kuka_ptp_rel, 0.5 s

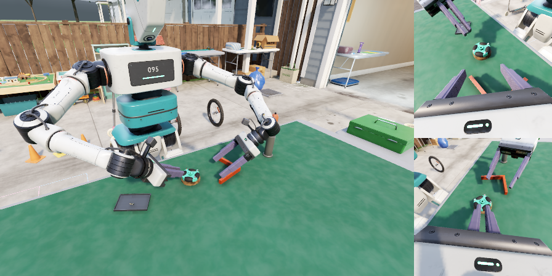R joints 69 43 -84 80 -49 65 -73, 462 -71 80, -22 78 -58, 97 14 -18, 13. L joints 75 33 -93 59 -44 79 -102, 494 105 55, -32 -70 -64, -91 42 0, 103. Torso joints 314. Base. Camera 1038 -371 583, -70 53 -48, 59 81 2

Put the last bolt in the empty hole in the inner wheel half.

R: PTP_REL {A1 16.25, A2 0.84, A3 -13.09, A4 9.10, A5 -17.72, A6 5.33, A7 42.13}
